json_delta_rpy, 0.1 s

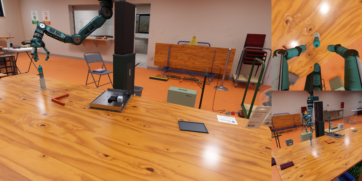R 386 457 247, -1 -1 -100, 26 -97 1, 70, tips 0 -43 151, 38 22 151, -37 22 151. Base. Camera -841 1350 494, 38 -86 -34, -91 -42 5

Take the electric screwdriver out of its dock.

{"arm": {"position": {"x": 0.7, "y": 0.8, "z": -0.2}}}
